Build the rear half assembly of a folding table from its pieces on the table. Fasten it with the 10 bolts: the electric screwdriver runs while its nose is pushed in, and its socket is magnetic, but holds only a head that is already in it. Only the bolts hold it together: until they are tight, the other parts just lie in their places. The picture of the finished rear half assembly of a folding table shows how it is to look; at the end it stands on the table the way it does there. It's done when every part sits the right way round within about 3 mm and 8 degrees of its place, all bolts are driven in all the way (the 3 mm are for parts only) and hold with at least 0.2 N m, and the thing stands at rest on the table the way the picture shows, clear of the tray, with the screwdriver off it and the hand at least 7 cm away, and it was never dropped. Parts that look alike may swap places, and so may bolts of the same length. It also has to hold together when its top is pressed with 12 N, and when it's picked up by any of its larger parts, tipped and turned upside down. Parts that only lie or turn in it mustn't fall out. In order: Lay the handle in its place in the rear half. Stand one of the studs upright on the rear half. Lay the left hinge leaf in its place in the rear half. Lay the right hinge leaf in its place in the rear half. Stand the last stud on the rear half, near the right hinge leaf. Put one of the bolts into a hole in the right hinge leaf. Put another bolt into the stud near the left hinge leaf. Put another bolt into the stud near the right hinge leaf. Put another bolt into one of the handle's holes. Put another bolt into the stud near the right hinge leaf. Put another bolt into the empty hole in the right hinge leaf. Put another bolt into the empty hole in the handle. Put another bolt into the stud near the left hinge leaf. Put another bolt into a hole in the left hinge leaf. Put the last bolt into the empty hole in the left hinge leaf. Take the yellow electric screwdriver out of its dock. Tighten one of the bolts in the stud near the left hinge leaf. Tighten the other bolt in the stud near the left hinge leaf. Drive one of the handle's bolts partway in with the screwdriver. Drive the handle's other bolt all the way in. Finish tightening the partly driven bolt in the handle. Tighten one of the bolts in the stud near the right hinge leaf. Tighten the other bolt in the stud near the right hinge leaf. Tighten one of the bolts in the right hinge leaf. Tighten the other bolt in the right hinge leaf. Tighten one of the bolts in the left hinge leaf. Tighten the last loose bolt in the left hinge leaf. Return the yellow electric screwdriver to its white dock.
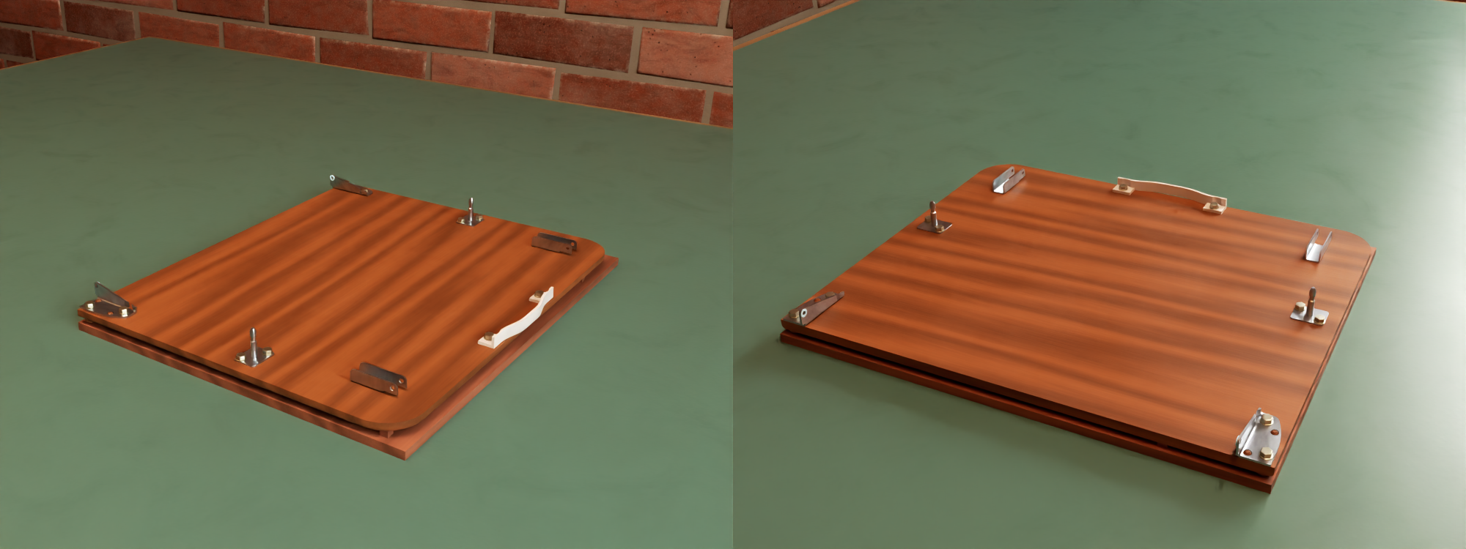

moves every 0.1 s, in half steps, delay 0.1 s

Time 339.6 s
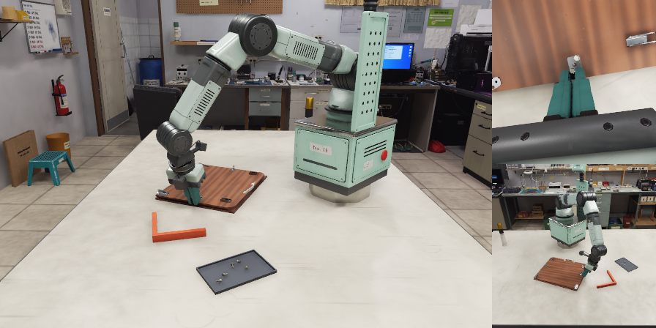C519 R463617503514592537594500465006e504501499

R500500500500500500505
R500500500500500500504
hold
R500492500
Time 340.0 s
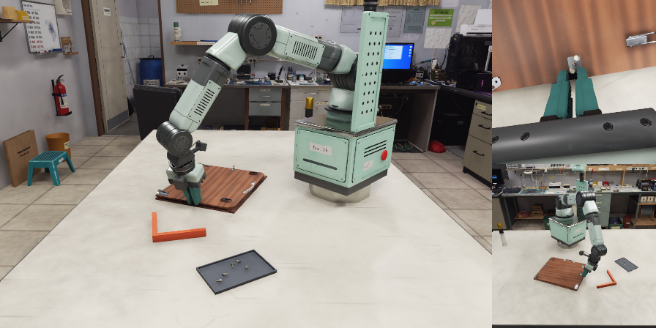C519 R463617503514592537594500465011e503500500

R500480500
R499472494
R496470488
R495476487
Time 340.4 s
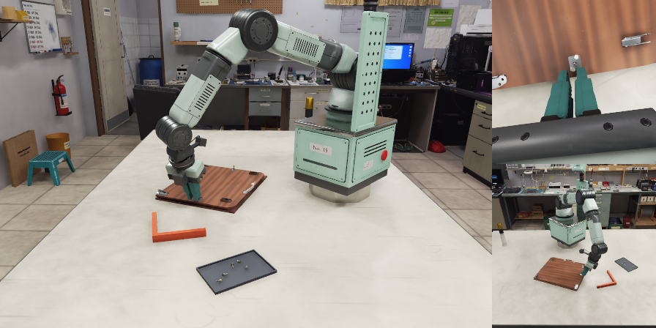C519 R463614503514592537594500465010e504498501

R495484491
R497490495
hold
hold
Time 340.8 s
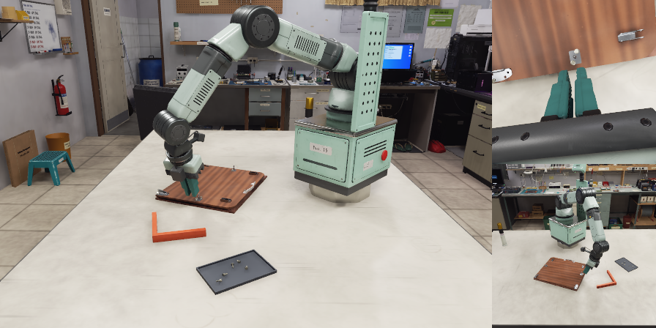C519 R462610501514592537594500465010e505496500

hold
R500500500
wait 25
R501500497500498500505
R502500492498492501500
R504498486496486502500
